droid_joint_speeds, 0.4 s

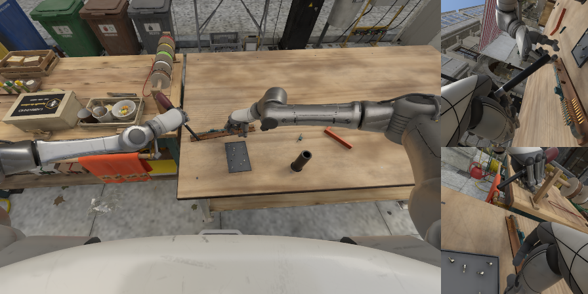R joints 58 48 -82 106 69 -35 2, 576 -67 54, -7 3 -100, 34 94 1, 6, tips 17 34 122, 18 66 123, 7 47 78, -11 43 70. L joints 40 61 -78 103 -66 -21 98, 609 150 117, 70 -13 -70, -31 83 -47, 0, tips 23 -67 114, 22 -45 68, 6 -43 69, -11 -40 64. Torso joints 759. Base. Head 0 58. Camera 125 1 683, 53 0 -85, 0 -100 0

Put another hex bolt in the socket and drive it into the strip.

[0.15, -0.07, -0.09, -0.09, 0.79, -0.13, -1.38, 1.00, 0.002, 0.002, 0.001, 0.002, -0.003, 0.002, 0.000, 0.000, -0.006, 0.000, 0.000, -0.007, -0.44, -0.22, 0.78, -0.30, -0.35, 1.12, 0.62, 1.00, 0.000, 0.000, 0.000, 0.001, 0.003, 0.002, 0.000, 0.000, 0.000, -0.001, -0.002, 0.004, -0.002, 0.000, 0.000, 0.000, 0.00, 0.00]
